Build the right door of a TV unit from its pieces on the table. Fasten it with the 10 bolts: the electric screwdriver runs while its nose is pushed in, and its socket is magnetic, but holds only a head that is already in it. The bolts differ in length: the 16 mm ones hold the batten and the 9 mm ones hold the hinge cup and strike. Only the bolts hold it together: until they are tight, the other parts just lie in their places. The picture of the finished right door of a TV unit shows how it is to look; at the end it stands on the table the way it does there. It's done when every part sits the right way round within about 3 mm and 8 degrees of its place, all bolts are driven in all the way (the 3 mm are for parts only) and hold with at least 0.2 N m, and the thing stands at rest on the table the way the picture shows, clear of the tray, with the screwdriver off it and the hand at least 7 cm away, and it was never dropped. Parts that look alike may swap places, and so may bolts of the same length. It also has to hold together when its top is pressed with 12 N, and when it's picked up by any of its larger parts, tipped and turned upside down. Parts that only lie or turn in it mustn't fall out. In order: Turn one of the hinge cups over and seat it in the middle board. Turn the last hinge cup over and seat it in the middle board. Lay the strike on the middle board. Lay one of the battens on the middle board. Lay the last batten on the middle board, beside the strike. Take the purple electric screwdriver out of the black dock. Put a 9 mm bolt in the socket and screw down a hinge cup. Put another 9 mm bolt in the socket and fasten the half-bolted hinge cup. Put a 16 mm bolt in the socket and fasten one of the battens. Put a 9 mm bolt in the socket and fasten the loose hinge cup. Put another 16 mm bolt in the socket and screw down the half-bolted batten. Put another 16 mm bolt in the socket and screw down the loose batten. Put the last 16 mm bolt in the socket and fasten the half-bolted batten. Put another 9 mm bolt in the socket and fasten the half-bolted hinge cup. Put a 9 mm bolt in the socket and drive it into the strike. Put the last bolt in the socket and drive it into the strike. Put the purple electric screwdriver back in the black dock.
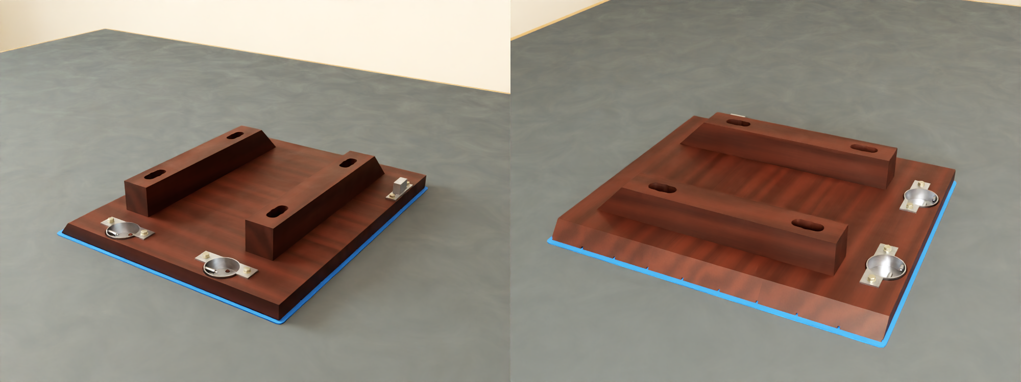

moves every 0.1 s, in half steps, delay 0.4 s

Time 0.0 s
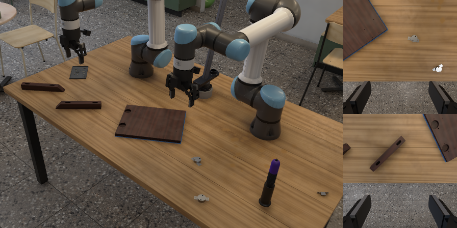C536 R398700618500600500577500436085 L517702542500600500577500436085

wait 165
L502506499502496499500
L509518496504488500500
L518536492509476500492
L530558493515462500500
L539578493520450500485
L542590492520442500500
L542592492522440499494
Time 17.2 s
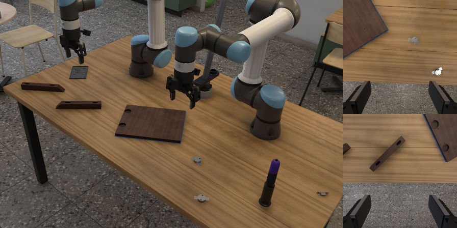C536 R398700618500600500577500436085 L518705541500600502581501441085

L545596493522438499500
L544594491522440499493
L545596488522438499500
L540590486520440500494
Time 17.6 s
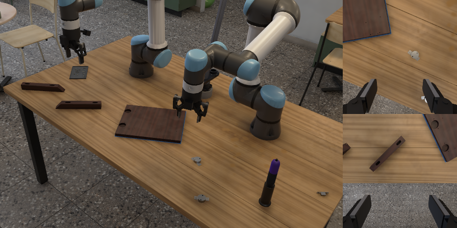C536 R398700618500600500577500436085 L526723540497599516597506477064

L536584488520442500500
L530570488518452501500
L524554491512464501500
L517534494506478499500
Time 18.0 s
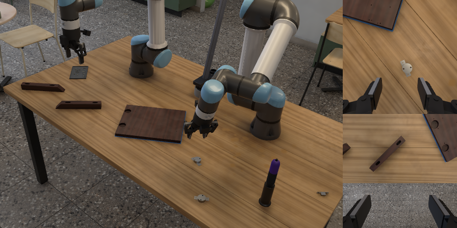C536 R398700618500600500577500436085 L536744537488595529597505525050

L507514497502490499500
L502504499500498500503
L500500500500500500503
hold
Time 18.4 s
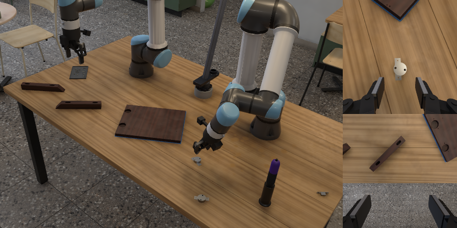C536 R398700618500600500577500436085 L542758535477591535583500555050

L500500500499500498496
hold
hold
hold
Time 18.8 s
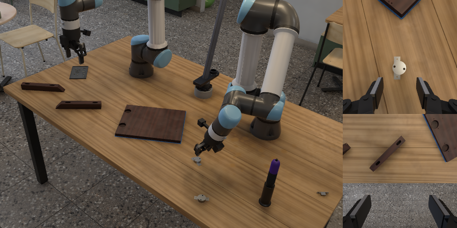C536 R398700618500600500577500436085 L542759535476591535582499557053

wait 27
L499504503
L496512506
L493526508
L489538509
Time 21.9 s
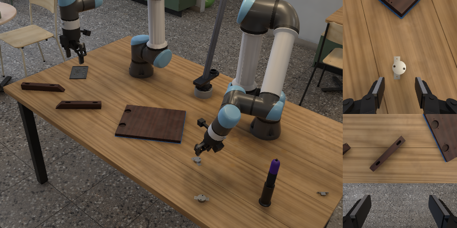C536 R398700618500600500577500436085 L543759535477591535582499557048

L488542512
L488542517
L490536516
L492528512
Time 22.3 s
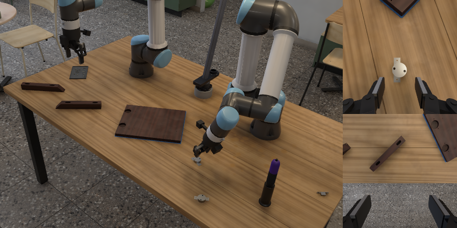C536 R398700618500600500577500436085 L541763536477591535582499557048

L494520507
L495516504
L497510503
L499506503
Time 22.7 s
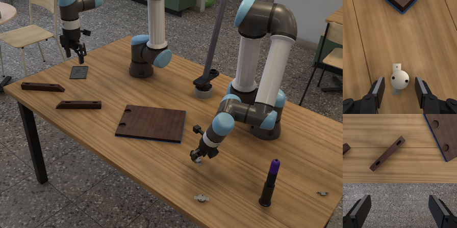C536 R398700618500600500577500436085 L539771539477591535582499557048

hold
hold
L500500500499500503490
hold
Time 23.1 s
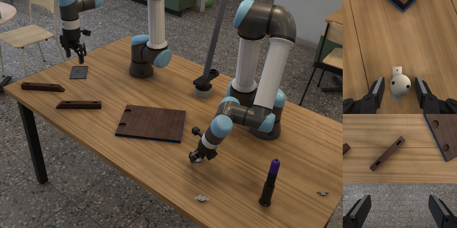C536 R398700618500600500577500436085 L538774540477591535582499557048

L500500500500500500500
hold
hold
L500500500500500500496
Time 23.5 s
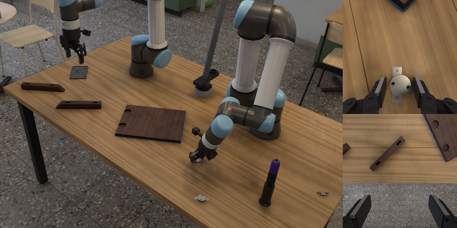C536 R398700618500600500577500436085 L538774540476591534582500557037

hold
L500500500500500500497
hold
L500500500500500500490
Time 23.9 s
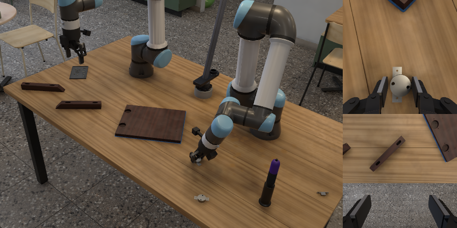C536 R398700618500600500577500436085 L538774540476591535582500557034

hold
hold
hold
hold
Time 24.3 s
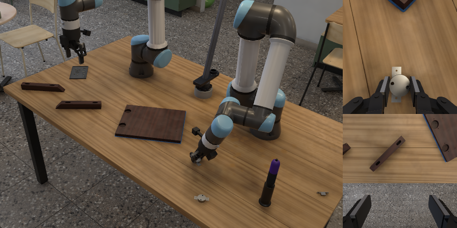C536 R398700618500600500577500436085 L538774540476591535582500557032

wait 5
R502500499 L500498500
R515504495496500500500 L500494500
R533508489487500501500 L500486500
R555514481479500503500 L500470500
R573518477475498503497 L500454500502498499500
R584520477469498505500 L498444505506494493500
R596522478465498505496 L493440510514490487500
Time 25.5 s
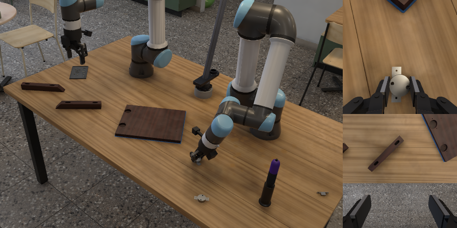C536 R400701617500600497577499436085 L538774540476591535582500557031

R600526478465498505500 L487448515523484478500
R601530476465498505500 L484460518532478470500
R603530475464498503500 L480466523538472463500
R601526476464498503497 L478468523542470461500
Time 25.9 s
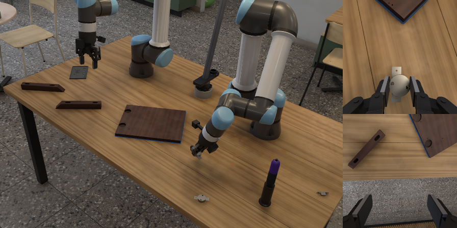C536 R413705613497598481577490437082 L538765541477591535581498559031

R600524474464498503500 L476468524543468460500
R597524471464498503500 L476470524543468460500
R597528471464498503500 L474470525543466460500
R595528472464498503497 L474472525543466460500
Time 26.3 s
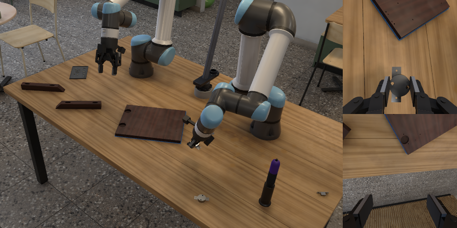C536 R438711606493589455579477443078 L534754545490584553564464569031

R593528473464498503500 L472472526543468460500
R593528473464498503500 L472472526545468459500
R597528471464496503500 L471472524545466459500
R601526471463496506497 L471474524543466460500
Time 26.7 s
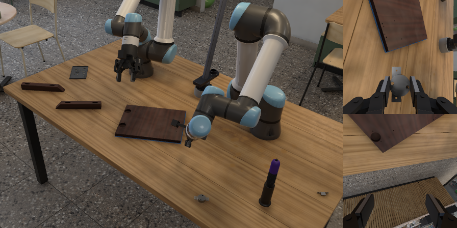C536 R458717600491574434580466451075 L529747551497567574531430565031

R604526472463498506500 L471474524543466460500
R602526473464498503500 L471472524544468462500
R599526472464496503500 L474474521541468464500
R597526471462496504497 L477478517537470465500
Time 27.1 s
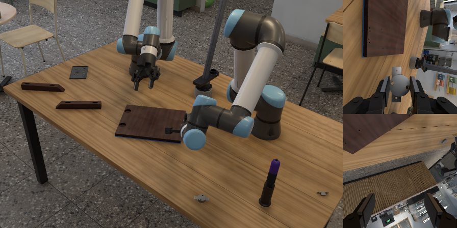C536 R479722594490555417582458462072 L523741556494543590493410543031

R594526475464498503500 L482484513530478473500
R587526478469498503500 L488490508521486484500
R566518485475498503500 L495494503510492493500
R542512492483500501500
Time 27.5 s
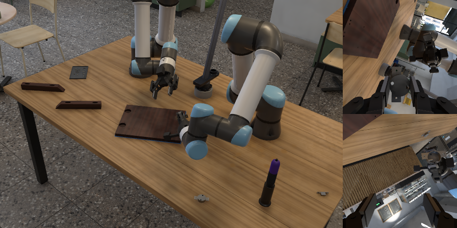C536 R500727588489533406585454474069 L518735561481520596460409511031

R522506496489500501500 L500500500
hold
hold
hold
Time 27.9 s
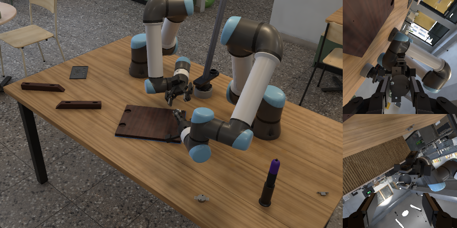C536 R516731584489513401586451484069 L515733563473511596450413496031

hold
hold
hold
hold
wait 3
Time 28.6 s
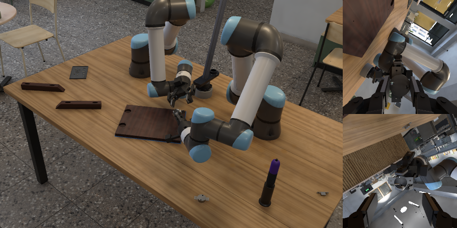C536 R518732584490510401586451486069 L515733563473511596450413496031

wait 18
R500500496
R499500487
R498500477499498503500
R500504467
R500506461499500503500
R497506460497500503500
R497506464
R497504469
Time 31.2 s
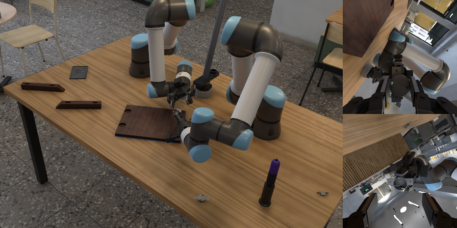C536 R518732581490510401586452486069 L515733563473511596450413496031

R496502473
R497502479500498500500
R500500487
R501500493
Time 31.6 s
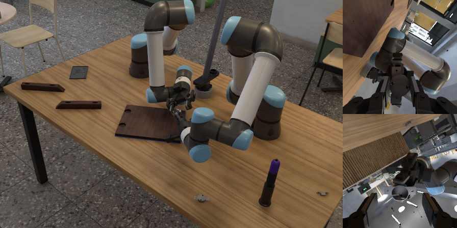C536 R517734573490508401587453487069 L515733563473511596450413496031

hold
hold
R500500500500500500478
hold
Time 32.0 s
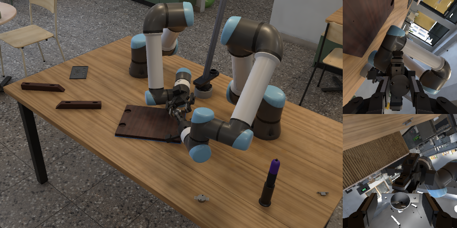C536 R517734568491508401587453488069 L515733563473511596450413496031

hold
hold
hold
hold
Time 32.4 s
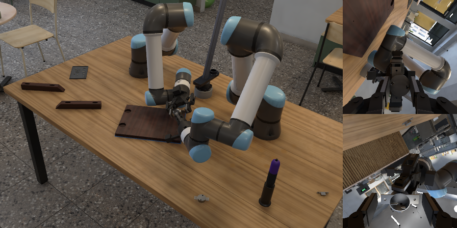C536 R517734568491508401587453488062 L515733563473511596450413496031

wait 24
L500500500500500500523
hold
hold
hold
hold
hold
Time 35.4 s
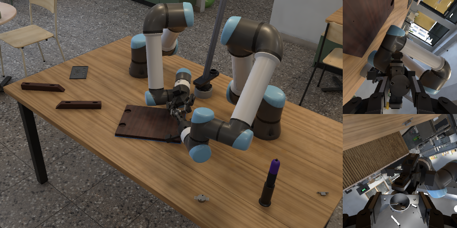C536 R517734568491508401587453488056 L515733563473511596450413496049

hold
L501500497
L503498492
R500498504 L508496479
R501498511 L510496465
R498498519502502499500 L513496448499500498500
R492500526505504496500 L519498436497504499500
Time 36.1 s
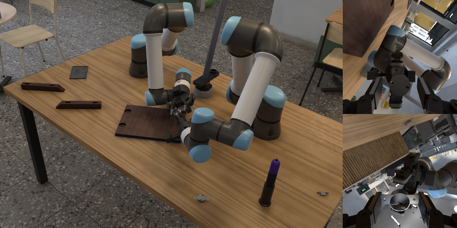C536 R517734568491508401587453488056 L515733562473511596450413496055

R477508531514508487500 L522504428488512499500
R460516532524514480500 L521514422477520497503
R437526531536520473500 L519522421463528497503
R423532529546526466500 L518532424454536497494
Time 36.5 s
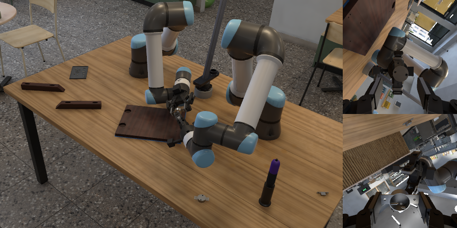C536 R516733571490509401587453487056 L518732553474512596449414497055

R417534529551528463500 L517536426450540497500
R415532530552530461500 L515542423446542496500
R415530530552530461500 L514540425445542495500
R415528530552530461500 L516538424445544495500
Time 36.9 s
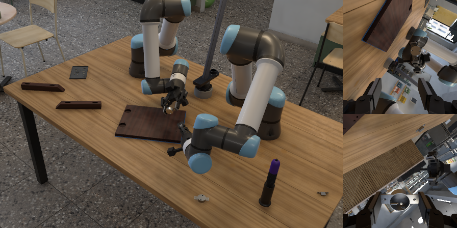C536 R506738578482530406575443467056 L522735536489531594450416522052

R417528529552528461500 L516538424445544495500
R417526529552530461500 L517540422443544495497
R416526532552528461500 L515538423443544495500
R414528533552528461500 L515538423443544495500
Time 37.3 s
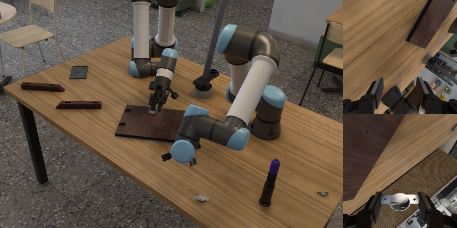C536 R490744583478562425550441437056 L526743522513561578459431560052

R417530529552528461500 L516534424446542496500
R427530527547528463500 L517528433452536496500
R436536523540524468500 L513522446462528498500
R450540516531516477500 L506514464473520499500
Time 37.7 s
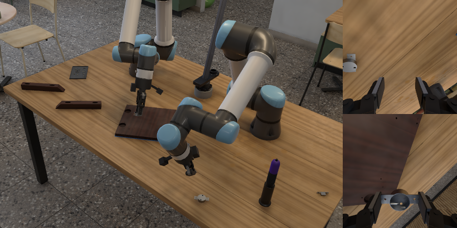C536 R469751590491592462514463408056 L530752503537586536486467593049

R471546509518508487500 L501506484484510499500
R488546503508504494500 L498502496493504499500
R498538501
R500526500
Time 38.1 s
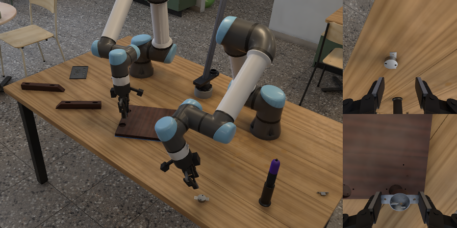C536 R454758595512599492490493401056 L533758489542591501507496600049

R502512499
hold
R500500500
hold
